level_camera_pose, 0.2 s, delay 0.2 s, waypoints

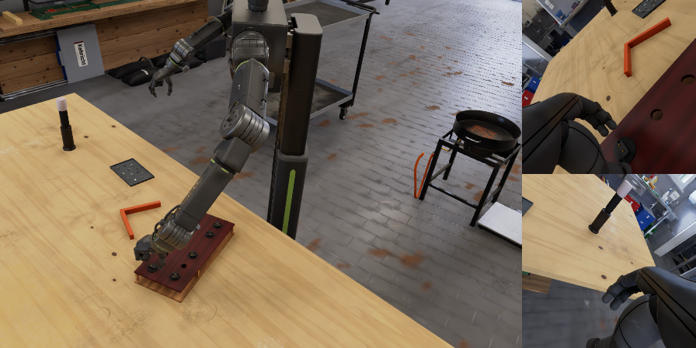R -337 885 1803, 0 100 0, -96 0 -29, 42, tips 12 12 104, 20 67 105, 5 67 105, -8 34 55, -18 33 50. L -218 957 931, -1 100 1, 83 2 -56, 41, tips 13 -13 105, 20 -66 106, 6 -66 106, -8 -34 55, -18 -33 50. Base. Camera 1787, 4 57 82, 100 -8 0
R416721701500600500404500471042t500500500i500500500m500500500r500500500l500500500 L446739483499600501583502444041t500500500i500500500m500500500r500500500l500500500 B500500500

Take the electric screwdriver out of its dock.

Rl500501499 L446734480499600501583502445043t500501500i500499500m500499500l500500499
